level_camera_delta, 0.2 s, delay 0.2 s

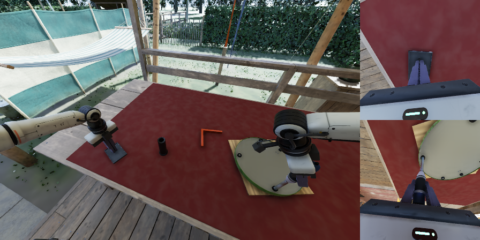R 416 429 163, 54 82 -19, 34 -1 94, 31. L -368 580 371, 1 100 -1, 51 1 86, 3. Base. Camera 595, 0 69 72, 100 0 0

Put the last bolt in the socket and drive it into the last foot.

R500505499500500501469 L500501500500500500497 B500500500
